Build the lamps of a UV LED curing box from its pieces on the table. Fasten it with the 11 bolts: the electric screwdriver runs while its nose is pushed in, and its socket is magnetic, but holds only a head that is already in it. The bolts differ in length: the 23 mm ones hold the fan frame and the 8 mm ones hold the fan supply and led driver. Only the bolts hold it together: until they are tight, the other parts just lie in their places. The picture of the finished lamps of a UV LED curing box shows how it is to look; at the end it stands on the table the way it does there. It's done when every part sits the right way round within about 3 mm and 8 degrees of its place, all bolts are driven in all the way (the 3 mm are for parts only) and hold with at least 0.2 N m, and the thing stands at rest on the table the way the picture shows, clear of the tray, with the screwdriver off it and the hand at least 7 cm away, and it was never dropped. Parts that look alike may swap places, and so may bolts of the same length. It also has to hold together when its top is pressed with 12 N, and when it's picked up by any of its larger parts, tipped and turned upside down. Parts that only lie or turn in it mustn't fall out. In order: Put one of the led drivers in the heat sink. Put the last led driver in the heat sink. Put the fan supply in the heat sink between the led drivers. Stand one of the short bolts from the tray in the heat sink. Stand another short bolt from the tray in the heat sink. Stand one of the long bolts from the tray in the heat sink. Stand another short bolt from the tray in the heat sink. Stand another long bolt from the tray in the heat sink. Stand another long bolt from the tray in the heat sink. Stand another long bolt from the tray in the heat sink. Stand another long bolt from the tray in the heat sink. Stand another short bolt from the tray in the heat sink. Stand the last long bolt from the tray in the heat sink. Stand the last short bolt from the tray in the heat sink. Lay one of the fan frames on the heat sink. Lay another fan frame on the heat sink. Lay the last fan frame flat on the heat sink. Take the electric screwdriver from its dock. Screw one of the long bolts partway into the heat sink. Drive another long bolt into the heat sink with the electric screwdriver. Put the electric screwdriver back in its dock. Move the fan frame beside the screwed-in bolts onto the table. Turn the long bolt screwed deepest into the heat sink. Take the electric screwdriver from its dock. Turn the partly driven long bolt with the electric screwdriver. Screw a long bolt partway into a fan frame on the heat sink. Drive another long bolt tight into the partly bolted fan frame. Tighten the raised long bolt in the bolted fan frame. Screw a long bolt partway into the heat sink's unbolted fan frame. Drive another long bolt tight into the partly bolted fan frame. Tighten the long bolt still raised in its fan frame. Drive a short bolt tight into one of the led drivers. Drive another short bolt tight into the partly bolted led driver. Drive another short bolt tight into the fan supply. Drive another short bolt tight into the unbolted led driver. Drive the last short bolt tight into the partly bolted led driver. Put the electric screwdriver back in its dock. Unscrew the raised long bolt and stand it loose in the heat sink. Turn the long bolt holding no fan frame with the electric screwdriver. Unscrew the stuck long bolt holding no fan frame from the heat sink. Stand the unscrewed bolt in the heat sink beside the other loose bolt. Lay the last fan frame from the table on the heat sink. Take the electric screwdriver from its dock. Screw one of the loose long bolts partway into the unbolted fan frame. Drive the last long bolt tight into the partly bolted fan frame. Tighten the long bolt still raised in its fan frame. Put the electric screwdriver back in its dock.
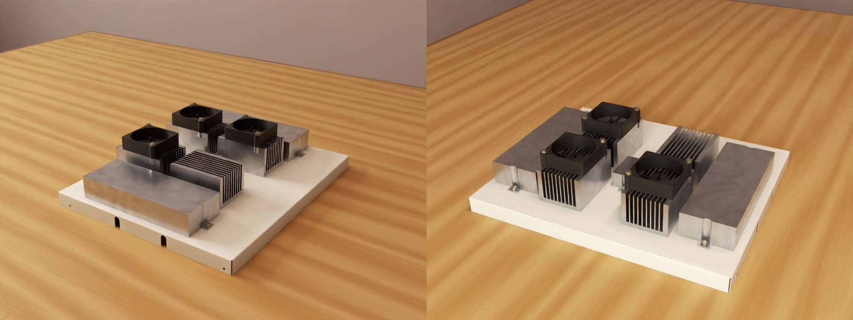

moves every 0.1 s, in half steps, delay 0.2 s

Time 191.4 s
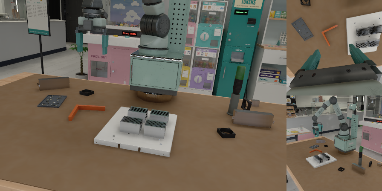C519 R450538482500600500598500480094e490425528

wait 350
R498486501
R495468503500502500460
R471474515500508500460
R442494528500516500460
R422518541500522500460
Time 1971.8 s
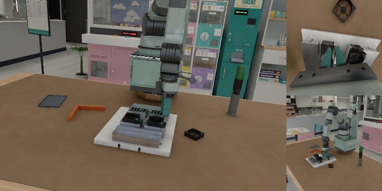C519 R526588457500600500511500401015e529452485

hold
hold
hold
hold
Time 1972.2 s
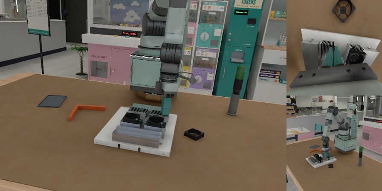C519 R526588457500600500511500401006e529452485

hold
hold
hold
hold
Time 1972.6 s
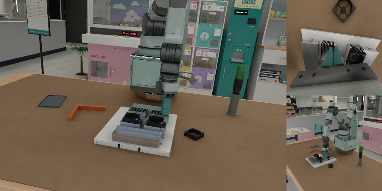C519 R526588457500600500511500401006e529452485

hold
hold
hold
R500500500500498500500
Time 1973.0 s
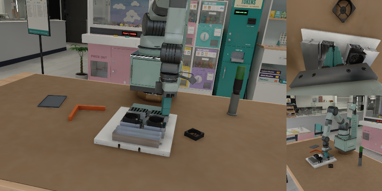C519 R526588457500600500511500401006e529452485

hold
R498500501500498500500
R500500500500498500500
R500500500500496500500
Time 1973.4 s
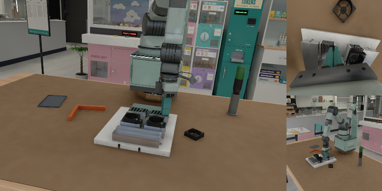C519 R526588457500600500512500401006e529452485

hold
hold
R500500500500498500500
hold
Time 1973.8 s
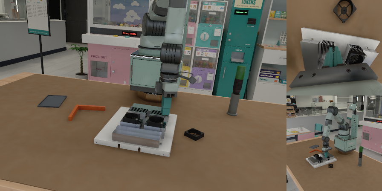C519 R526588457500600500514500401006e529452485

R500500500500496500500
hold
R500500500500498500500
R500500500500498500500
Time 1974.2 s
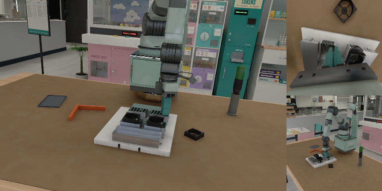C519 R526588457500600500516500401006e529452485

hold
R500500500500498500500
R500500500500496500500
hold
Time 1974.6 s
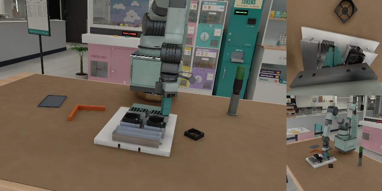C519 R526588457500600500517500402006e529452485

hold
R500500500500498500500
R500500500500496500500
hold
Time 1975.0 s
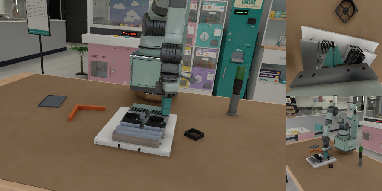C519 R526588457500600500519500402006e529452485

R500500500500498500500
R500500500500498500500
hold
R500500500500498500500
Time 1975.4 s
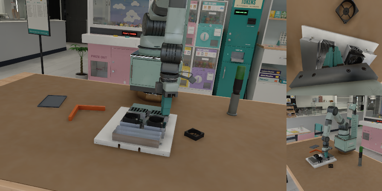C519 R526588457500600500521500402006e529452485

R500500500500496500500
hold
hold
R500500500500498500500
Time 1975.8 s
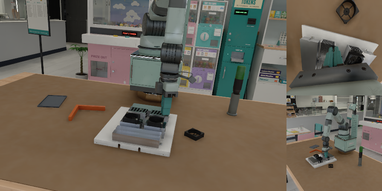C519 R526588457500600500523500403006e528452485

R500500500500496500500
hold
R500500500502498499500
R500500500502498499500
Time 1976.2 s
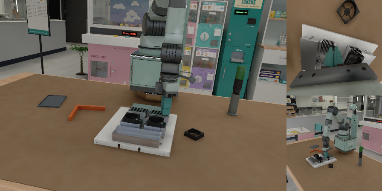C519 R526588457500600499525500403006e528452485

R500500500500496500500
hold
R500500500500498500500
R500500500500498500500
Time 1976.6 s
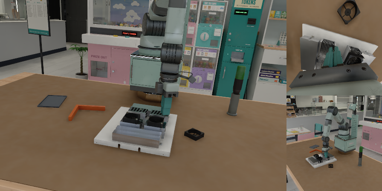C519 R526588457500600500527500404006e528452485

hold
R500500500500498500500
R500500500500496500500
hold
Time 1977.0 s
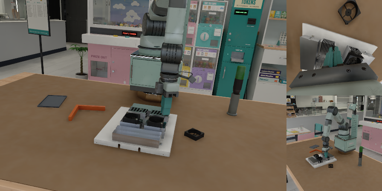C519 R526588457500600500528500404006e528452485

hold
R502500499499498498500
hold
R502500499500496500500
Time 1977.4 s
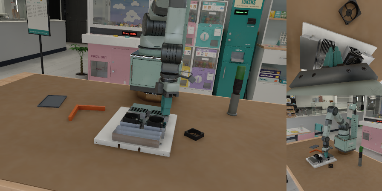C519 R526588457500600500529500404006e528452485

hold
hold
R500500500500498500500
hold
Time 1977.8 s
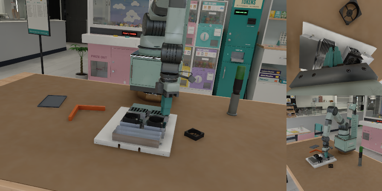C519 R526588457500600500531500405006e528452485

R500500500502496499500
hold
R500500500499498498500
R500500500499498498500
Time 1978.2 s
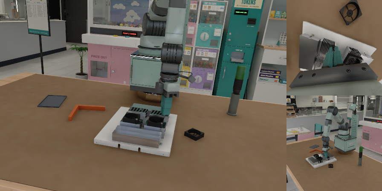C519 R526588457500600500533500406006e528452485

hold
R500500500500496500500
hold
hold
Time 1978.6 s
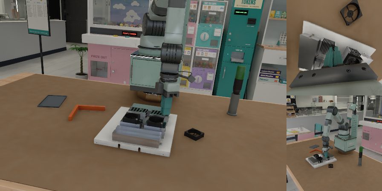C519 R526588457500600500534500406006e527452485

R500500500500498500500
hold
R500500500500496500500
hold
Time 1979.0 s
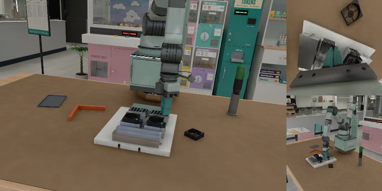C519 R526588457500600500536500407006e527452485

hold
R500500500500498500500
R500500500500496500500
hold
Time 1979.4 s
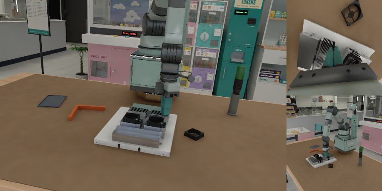C519 R526588457500600500537500407006e527452485

hold
R500500500500498500500
R500498500500496500500
hold
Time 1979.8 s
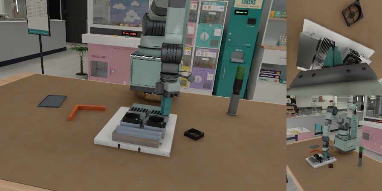C519 R526588457500600500539500408006e527452485

R500498500500498500500
R500498500500498500500
R500500500500496500500
hold
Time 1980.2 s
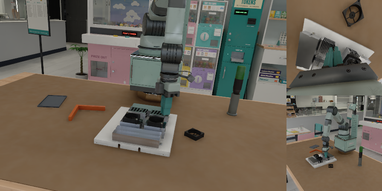C519 R526588457500600500541500409006e527452485

R500500500500498500500
R500500500500498500500
R500500500500496500500
hold
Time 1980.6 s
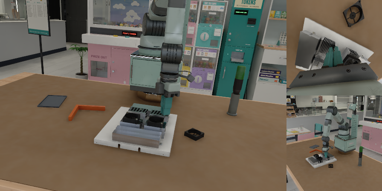C519 R526588457500600500542500409006e527452485

hold
R500500500500498500500
hold
R500500500500498500500
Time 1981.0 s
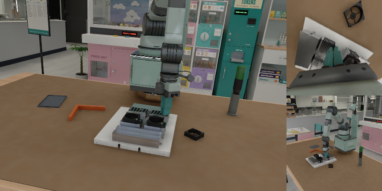C519 R526588457500600500544500410006e527452485

hold
hold
hold
R500500500500500500515
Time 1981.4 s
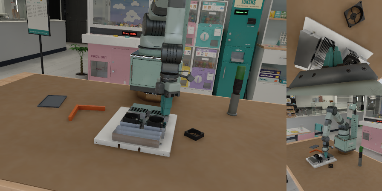C519 R526588457500600500545500411006e527452485

R500500500500500500504
hold
R500500500500510500500
R500500500500522500500
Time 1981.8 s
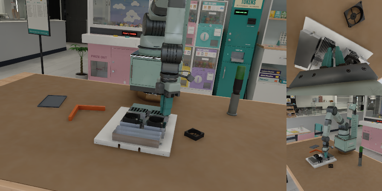C519 R526588457500600500545500411021e527452485

R501500502500530500500
R501500502500532500500
R500500500500532500500
R500500500500532500500
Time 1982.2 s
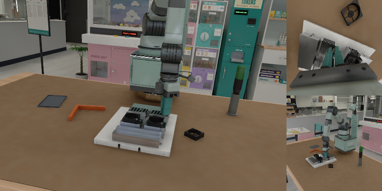C519 R526588457500600500530500405010e528452485

R500500500500522500500
hold
R500500500500502500500
R500500500500500500490
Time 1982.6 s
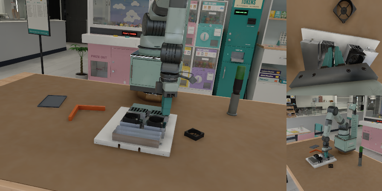C519 R526588457500600500512500401010e530452485

hold
hold
R500500500
hold
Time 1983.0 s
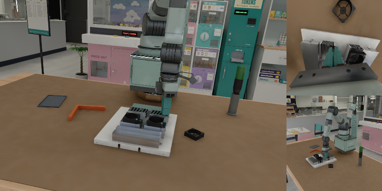C519 R526588457500600499512499401006e530452485

hold
hold
hold
hold
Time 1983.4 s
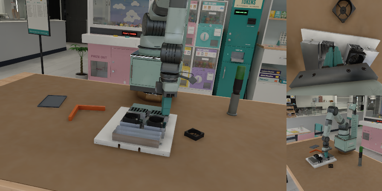C519 R526588457500600500512500401006e530452485

hold
hold
hold
hold
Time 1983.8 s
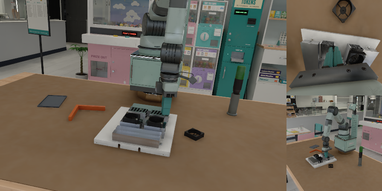C519 R526588457500600500512500401006e530452485

hold
R499500498
R499500498502498499500
hold
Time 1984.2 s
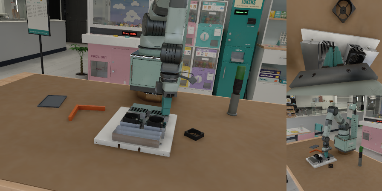C519 R526588457500600500512500401006e530452485

R499500498500496500500
hold
hold
R499500498500498500500
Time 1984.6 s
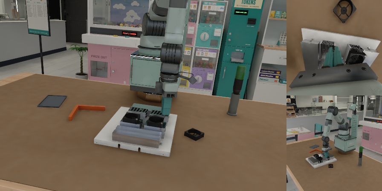C519 R526588457500600500514500401006e529452485

R499500498500496500500
hold
R499500498497498499500
R499500498497498499500
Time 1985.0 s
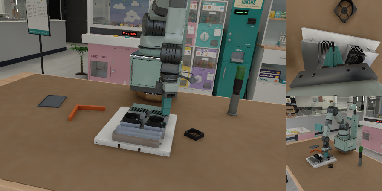C519 R526588457500600501516501401006e529452485

R499500498500498500500
R499500498500498500500
R499500498500498500500
R499500498500496500500
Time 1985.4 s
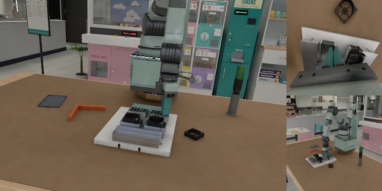C519 R526588457500600500517500401006e529452485

hold
hold
R499500498498498501500
hold
